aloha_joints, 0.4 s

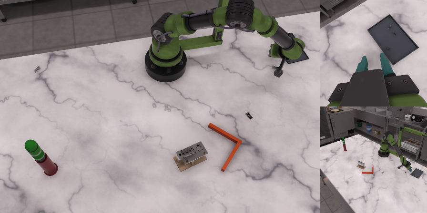R joints -44 47 32 98 5 51 -119, 54 457 32, -54 19 -82, 35 94 -1, 39. Camera 816 -187 1096, -49 10 -86, 20 98 0
[-0.768, 0.813, 0.559, 1.709, 0.080, 0.882, -2.075, 0.42]

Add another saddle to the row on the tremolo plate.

[-0.745, 0.776, 0.570, 1.738, 0.087, 0.889, -2.075, 0.42]
